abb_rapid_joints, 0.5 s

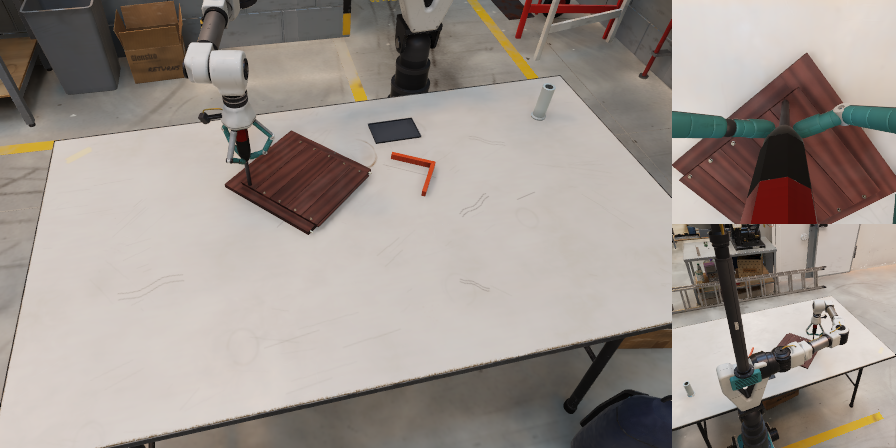R joints 90 87 -90 71 -89 84 13, 450 -659 853, 2 0 -100, -86 50 -2, 18, tips 0 -15 166, 13 8 166, -12 9 166. Torso joints 291. Base. Camera 1486 -702 1783, -63 18 -76, 26 96 1
MoveAbsJ [90.4,87.5,-90.2,70.8,-88.6,84.2,13.3], vmax, fine, tool0;
g_MoveTo 17.8;
Set_thumb [0.0,-15.2,166.0];
Set_index [13.0,8.5,165.9];
Set_middle [-12.4,8.8,166.4];
Set_torso [290.9];
Set_base [0.0,0.0,0.0];

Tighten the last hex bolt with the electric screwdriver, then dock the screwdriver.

MoveAbsJ [91.1,90.0,-88.9,85.0,-100.7,83.7,25.9], vmax, fine, tool0;
g_MoveTo 2.8;
Set_thumb [0.0,-3.9,159.0];
Set_index [-2.1,8.2,157.9];
Set_middle [-3.0,-8.9,156.2];
Set_base [0.1,0.0,0.0];
